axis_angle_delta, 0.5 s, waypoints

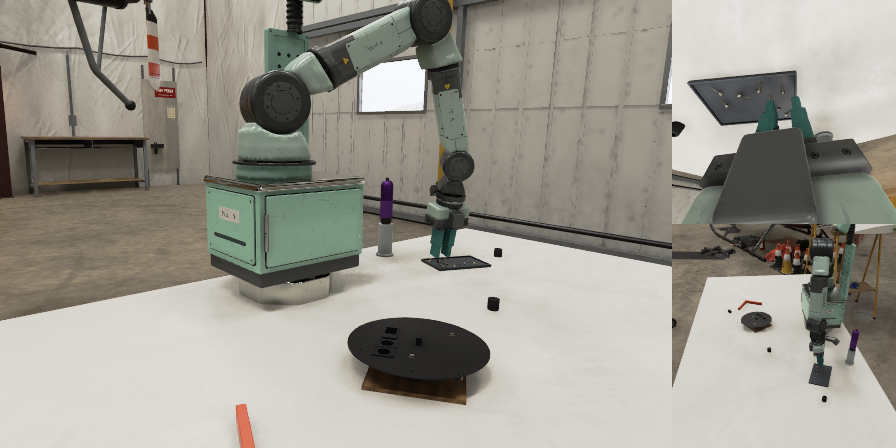R 89 405 801, -17 5 -98, -29 -96 0, 22. Camera 806 -572 1091, -74 65 -19, 66 75 2

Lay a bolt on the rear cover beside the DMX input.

position: -0.1 0.0 -0.2; rotation: 0.38 0.32 0.87 0.2; gripper: 1.0
